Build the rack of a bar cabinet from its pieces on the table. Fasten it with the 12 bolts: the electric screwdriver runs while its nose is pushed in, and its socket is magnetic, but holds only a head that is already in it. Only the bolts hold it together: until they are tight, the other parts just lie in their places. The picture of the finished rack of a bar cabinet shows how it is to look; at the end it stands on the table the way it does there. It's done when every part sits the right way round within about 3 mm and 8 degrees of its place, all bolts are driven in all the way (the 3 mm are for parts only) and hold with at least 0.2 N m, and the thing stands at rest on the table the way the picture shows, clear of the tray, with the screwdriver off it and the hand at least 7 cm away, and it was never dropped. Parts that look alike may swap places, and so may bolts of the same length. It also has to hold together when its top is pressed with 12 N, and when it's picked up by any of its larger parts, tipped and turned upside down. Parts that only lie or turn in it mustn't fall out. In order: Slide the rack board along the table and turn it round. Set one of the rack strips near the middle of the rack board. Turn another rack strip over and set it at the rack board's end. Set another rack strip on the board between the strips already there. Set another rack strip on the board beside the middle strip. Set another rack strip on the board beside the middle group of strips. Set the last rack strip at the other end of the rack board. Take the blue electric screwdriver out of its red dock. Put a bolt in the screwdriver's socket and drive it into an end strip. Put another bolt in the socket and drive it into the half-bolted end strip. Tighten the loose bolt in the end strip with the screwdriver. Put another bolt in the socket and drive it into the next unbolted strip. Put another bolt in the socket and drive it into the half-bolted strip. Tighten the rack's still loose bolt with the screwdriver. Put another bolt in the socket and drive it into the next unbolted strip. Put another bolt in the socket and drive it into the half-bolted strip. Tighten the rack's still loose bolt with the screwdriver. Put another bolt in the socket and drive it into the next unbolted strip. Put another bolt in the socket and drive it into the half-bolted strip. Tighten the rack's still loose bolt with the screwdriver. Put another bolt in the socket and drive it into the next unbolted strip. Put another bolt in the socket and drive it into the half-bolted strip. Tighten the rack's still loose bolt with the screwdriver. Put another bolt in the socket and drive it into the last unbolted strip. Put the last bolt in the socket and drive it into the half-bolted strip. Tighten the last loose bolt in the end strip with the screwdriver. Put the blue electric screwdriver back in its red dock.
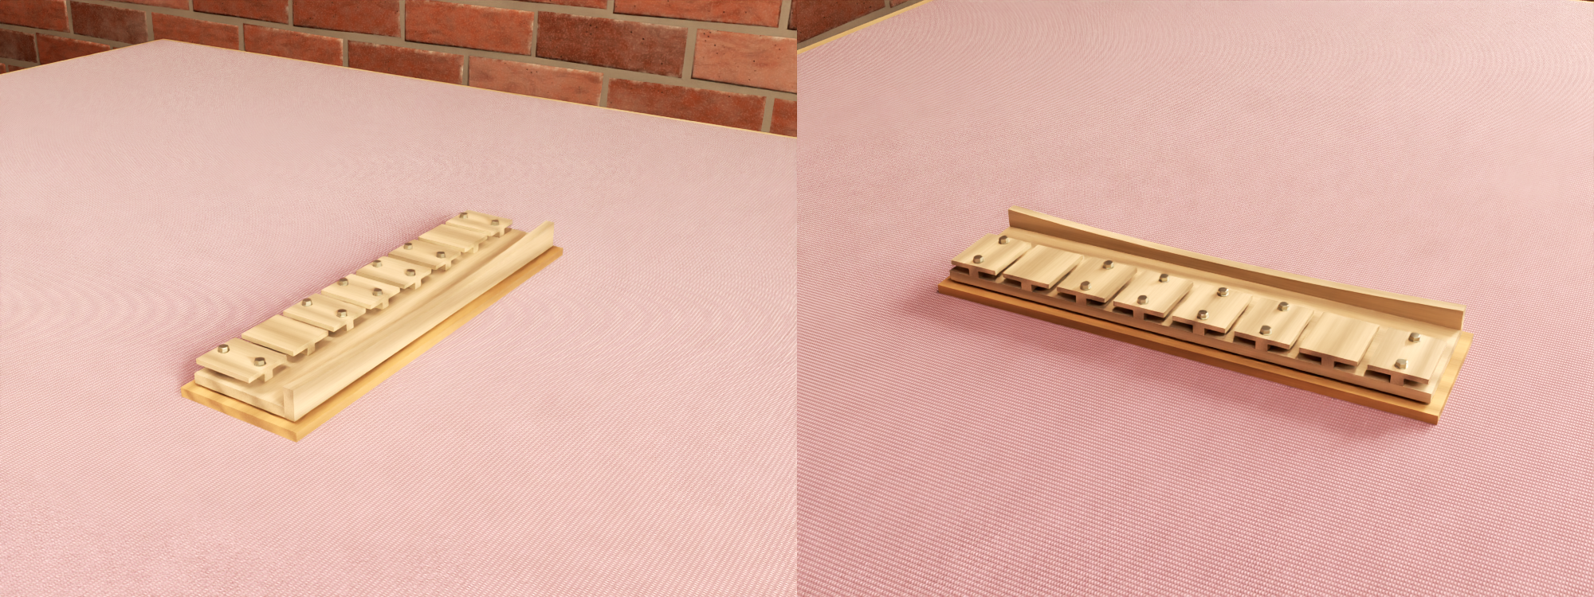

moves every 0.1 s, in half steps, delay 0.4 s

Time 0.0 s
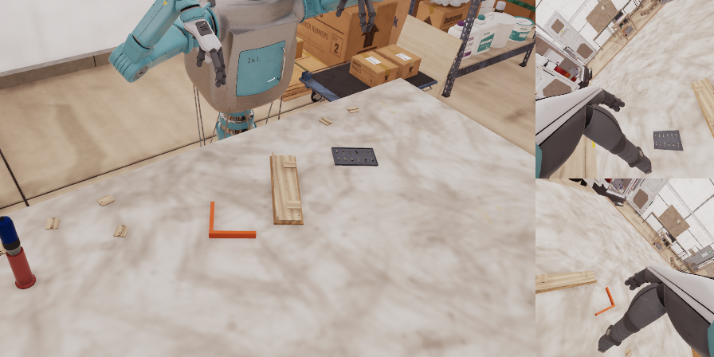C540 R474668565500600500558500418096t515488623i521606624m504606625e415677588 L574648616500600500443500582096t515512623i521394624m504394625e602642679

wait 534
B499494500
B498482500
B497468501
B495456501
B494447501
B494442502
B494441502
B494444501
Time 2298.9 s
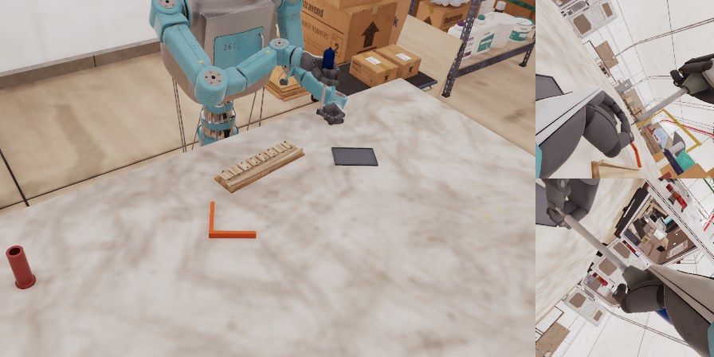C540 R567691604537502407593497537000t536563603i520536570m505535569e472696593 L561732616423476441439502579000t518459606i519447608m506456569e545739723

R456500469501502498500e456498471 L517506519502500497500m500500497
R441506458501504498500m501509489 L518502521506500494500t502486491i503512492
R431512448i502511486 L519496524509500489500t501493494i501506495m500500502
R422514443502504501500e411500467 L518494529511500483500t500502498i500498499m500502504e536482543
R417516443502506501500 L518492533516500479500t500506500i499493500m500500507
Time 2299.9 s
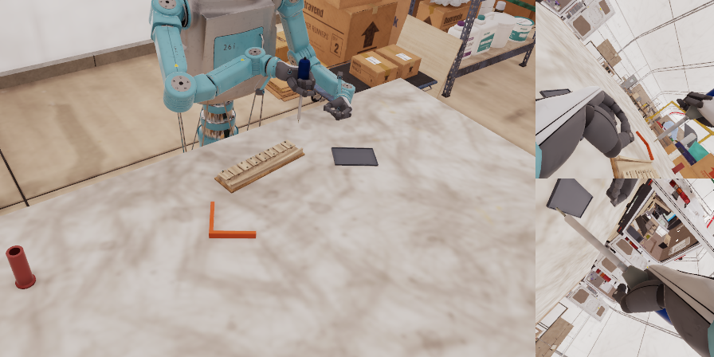C540 R544694587534502406594497534000t536563603i520536570m506535569e447696581 L569733625421491439439502579000t518460605i519446607m507458569e553735733

R420518442501506498500e401476509 L517488532518500476500
R421516445501504498500 L517488532519502474500
R423518448502504501500 L516486534519502474500
R428522453502504501500 L516484534519500474500
R437528461m500509489 L517486532518500476500
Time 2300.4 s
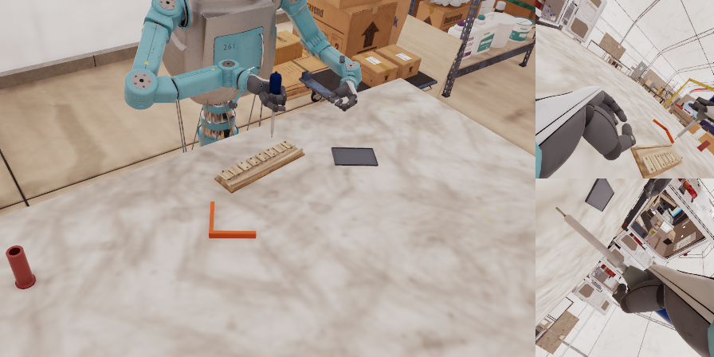C540 R522699572530502405595497530000t536563603i520536570m506535569e420693579 L573731634422521441440502580000t518464606i518442607m507457574e566725747

R444532465500502500500 L516488529518502476500
R450536463 L516488529519502474500
R455536466 L517486532521500475500
R461534471 L516486534521500475500
R469530478 L514488533519502474500
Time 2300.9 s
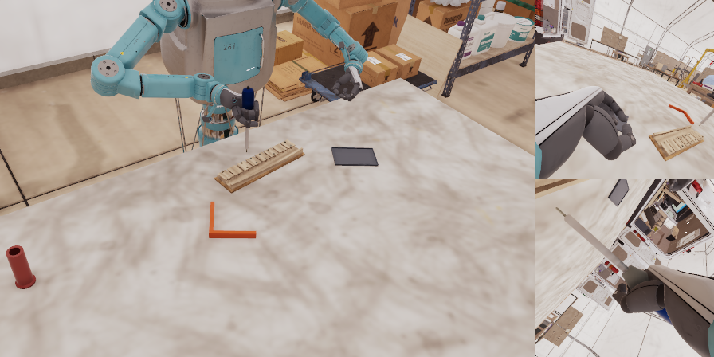C540 R502705559527502404596496527000t536563603i520536570m506535569e397687585 L578728643430548447440502580000t518464606i518442607m507457574e577710757

R478526486m499509489 L515488531519502474500
R488520493 L515488531518500476500
R495514497e502498497 L515490531518500476500
R498508499 L513490530518502476500
R501504498 L512490527516502479500
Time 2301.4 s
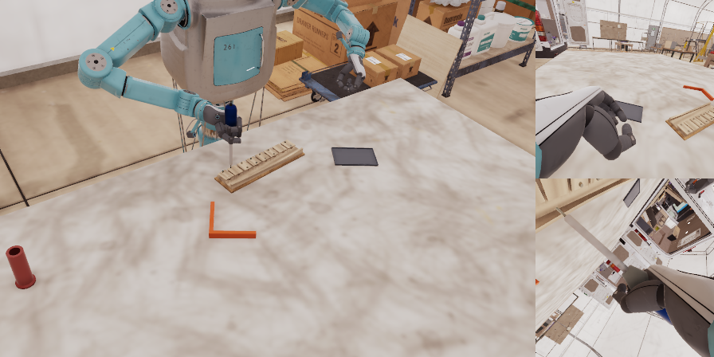C540 R491714551527501404596496527000t536563603i520536570m506535569e388685590 L583726652444572459441501581000t518464606i518442607m507457574e582695763

Rm500509489 L509492521514500483500
R502500501 L506496515509500489500
L504498509506500494500
hold
hold
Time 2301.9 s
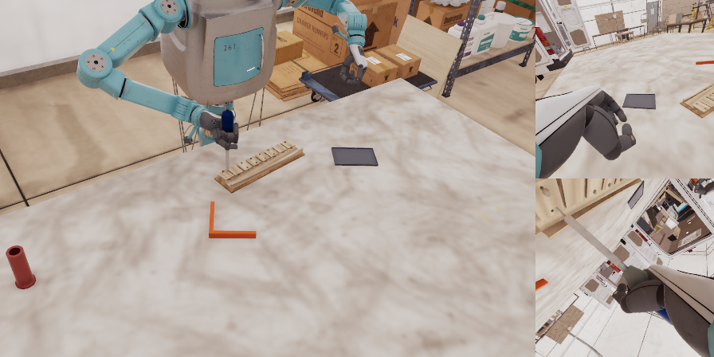C540 R490718549527501404596497527000t536563603i520536570m505535569e388685590 L587724660461588472442500581000t518464606i518442607m507457574e583691766

hold
hold
Rm501509489
hold
hold
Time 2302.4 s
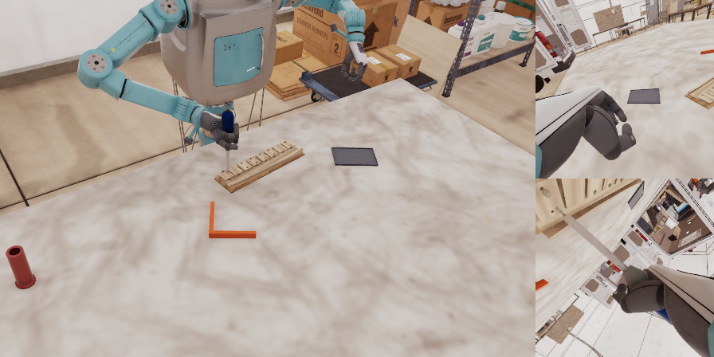C540 R490718550527501404596496527000t536563603i520536570m505535569e388685590 L588723663467591476442500581000t518464606i518442607m507457574e583690766

hold
hold
hold
hold
Rm500509489
hold
hold
hold
hold
hold
Rm499509489
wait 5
Rm500509489
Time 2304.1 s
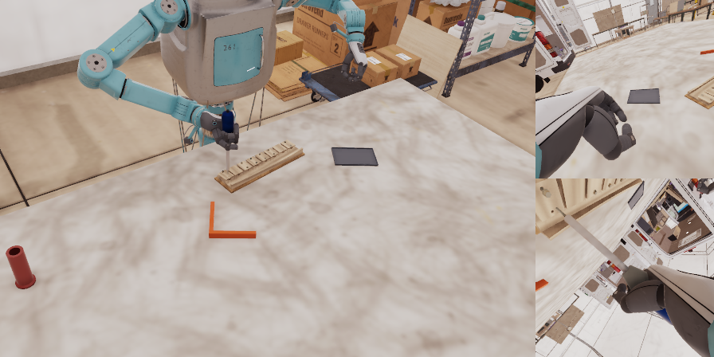C540 R490718550527501404596497527000t536563603i520536570m505535569e388685590 L588723663466591476442500581000t518464606i518442607m507457574e583690766

hold
hold
hold
hold
hold
Rm501509489
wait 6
Rm500509489
hold
hold
hold
hold
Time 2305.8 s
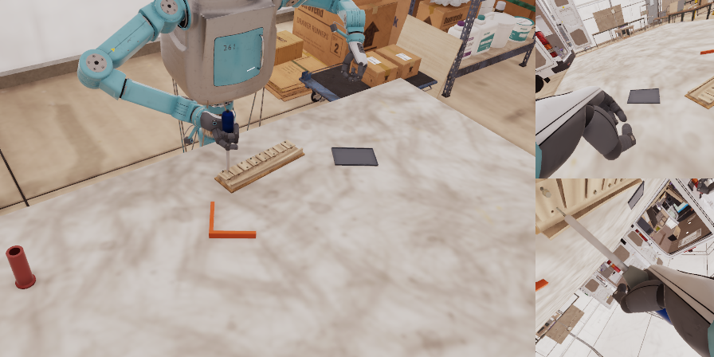C540 R490718550527501404596497527000t536563603i520536570m506535569e388685590 L588723663466591476442500581000t518464606i518442607m507457574e583690766

Rm499509489
hold
hold
hold
hold
hold
Rm500509489
hold
hold
hold
hold
hold
Rm501509489
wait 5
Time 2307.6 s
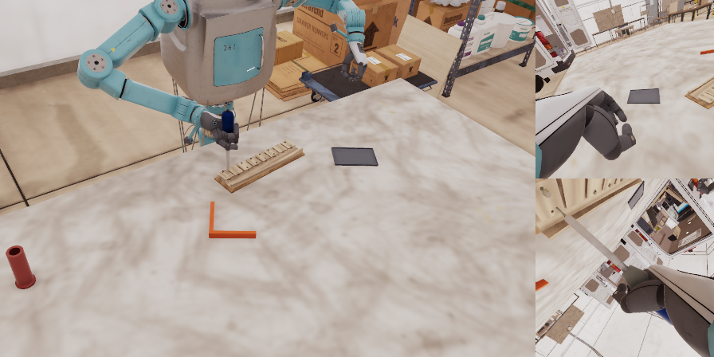C540 R490718550527501404596497527000t536563603i520536569m506535569e388685590 L588723663466591476442500581000t518464606i518442607m507457574e583690766

hold
hold
Rm500509489
hold
hold
hold
Rm499509490
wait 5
Rm500509489
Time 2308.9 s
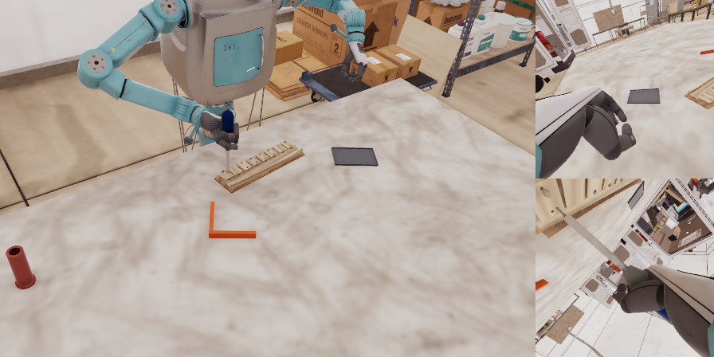C540 R490718550527501404596497527000t536563603i520536569m505535569e388685590 L588723663466591476442500581000t518464606i518442607m507457574e583690766

hold
hold
hold
hold
hold
Rm501509489
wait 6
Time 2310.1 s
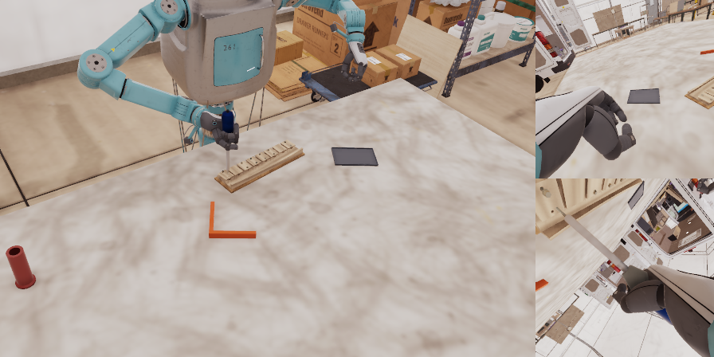C540 R490718550527501404596497527000t536563603i520536569m506535569e388685590 L588723663466591476442500581000t518464606i518442607m507457574e583690766

Rm500509489
hold
hold
hold
hold
Rm499509489
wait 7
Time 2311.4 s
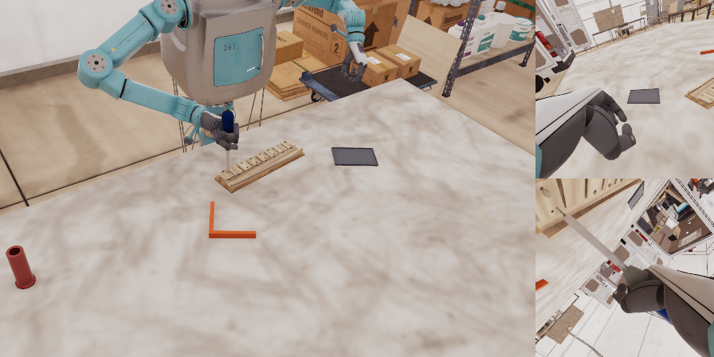C540 R490718550527501404596497527000t536563603i520536569m505535569e388685590 L588723663466591476442500581000t518464606i518442607m507457574e583690766

Rm500509490
hold
hold
Rm501509489
hold
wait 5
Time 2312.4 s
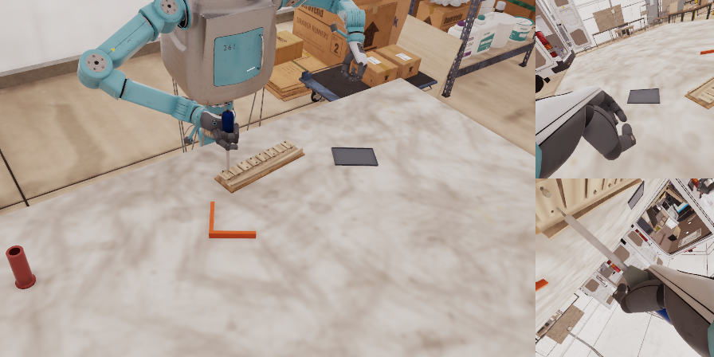C540 R490718550527501404596497527000t536563603i520536569m506535569e388685590 L588723663466591476442500581000t518464606i518442607m507457574e583690766

Rm500509489
hold
Ri501511487
hold
hold
Rm499509489
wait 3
Ri502510487
hold
Rm500509490
hold
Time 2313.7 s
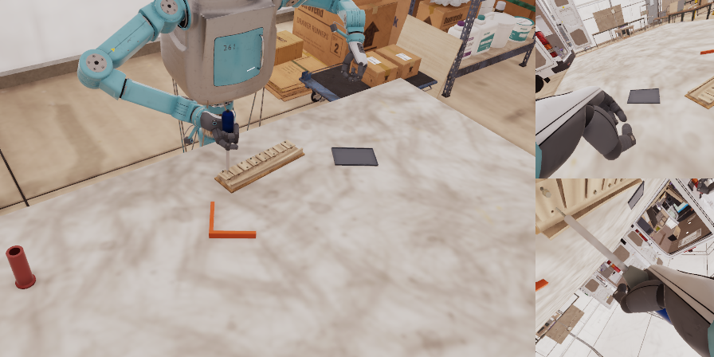C540 R490718550527501404596497527000t535563603i519536570m505535569e388685590 L588723663466591476442500581000t518464606i518442607m507457574e583690766

hold
Rm501509489
hold
hold
hold
hold
hold
hold
Rm500509489
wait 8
Rm499509489
hold
hold
hold
Rm500509489
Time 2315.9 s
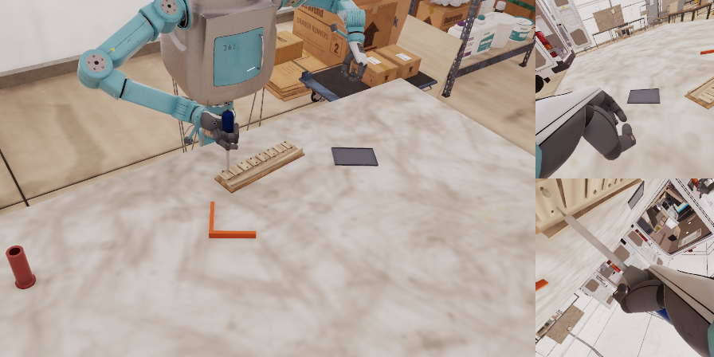C540 R490718550527501404596497527000t535563603i520536569m506535569e388685590 L588723663466591476442500581000t518464606i518442607m507457574e583690766

hold
hold
hold
hold
Ri502510486
hold
hold
Rm501509489
hold
hold
hold
Rm500509489
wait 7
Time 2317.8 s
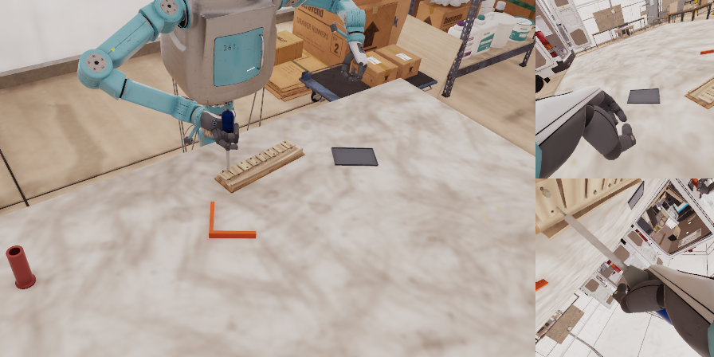C540 R490718550527501404596497527000t536563603i520536569m506535569e388685590 L588723663466591476442500581000t518464606i518442607m507457574e583690766

Rm499509489
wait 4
Rm500509489
hold
hold
hold
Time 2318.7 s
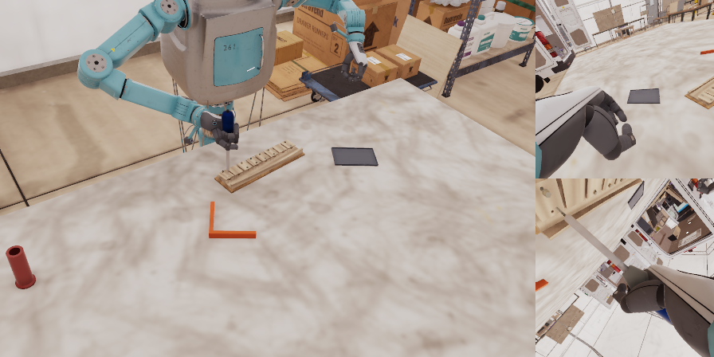C540 R490718550527501404596497527000t536563603i520536569m505535569e388685590 L588723663466591476442500581000t518464606i518442607m507457574e583690766

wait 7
Rm501509489
hold
hold
hold
Rm500509489
hold
hold
hold
Ri501510486
hold
hold
Rm499509489
hold
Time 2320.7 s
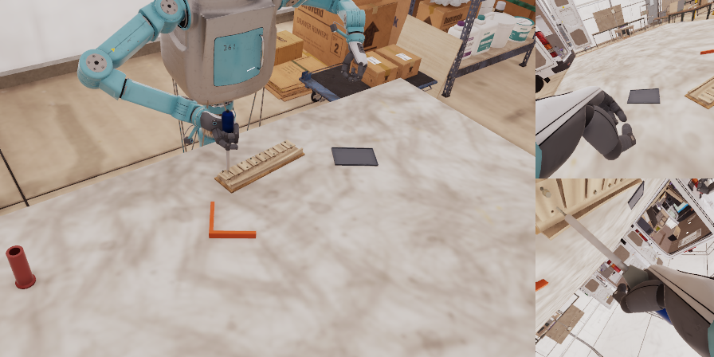C540 R490718550527501404596497527000t536563603i520536569m506535569e388685590 L588723663466591476442500581000t518464606i518442607m507457574e583690766

hold
hold
Rm500509489
hold
hold
hold
hold
hold
hold
Rm501509489
hold
Ri502510487
hold
hold
Rm500509489
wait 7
Rm499509489
hold
hold
hold
Rm500509489
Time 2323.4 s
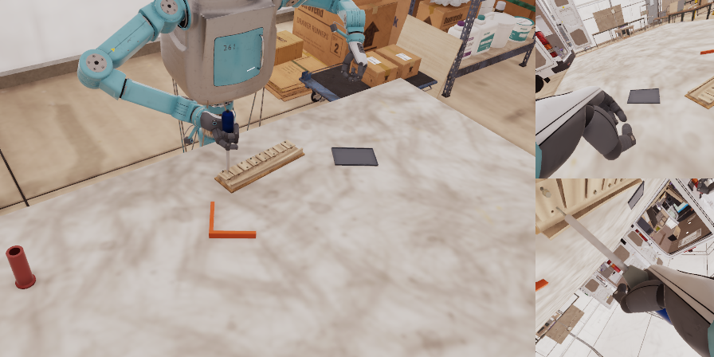C540 R490718550527501404596497527000t535563603i520536569m505535569e388685590 L588723663466591476442500581000t518464606i518442607m507457574e583690766

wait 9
Rm501509489
hold
hold
hold
Rm500509489
hold
hold
hold
hold
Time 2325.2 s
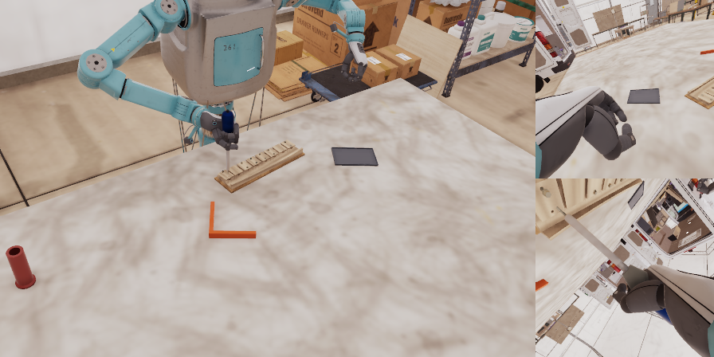C540 R490718550527501404596497527000t535563603i520536569m506535569e388685590 L588723663466591476442500581000t518464606i518442607m507457574e583690766

hold
hold
hold
Rm499509489
hold
hold
hold
hold
hold
Rm500509489
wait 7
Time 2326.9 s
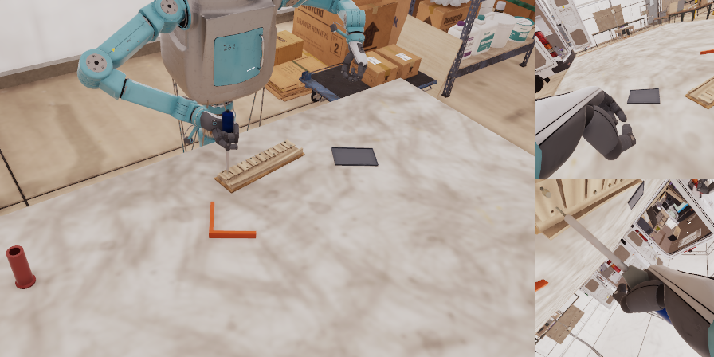C540 R490718550527501404596497527000t535563603i520536569m505535569e388685590 L588723663466591476442500581000t518464606i518442607m507457574e583690766

Rm501509489
hold
hold
hold
Rm500509489
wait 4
